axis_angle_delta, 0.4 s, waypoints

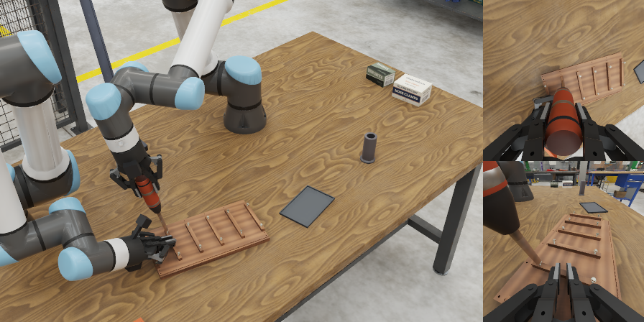R 382 -130 41, -6 90 -43, 100 7 0, 10. L 321 -129 195, 10 19 -98, 49 85 22, 38. Camera 1312 -627 1140, -60 49 -63, 65 76 -2

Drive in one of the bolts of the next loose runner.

right position: 0.0 0.0 -0.3; rotation: -0.89 0.43 0.12 0.6; gripper: 1.1
left position: 0.2 0.2 -0.1; gripper: 0.0
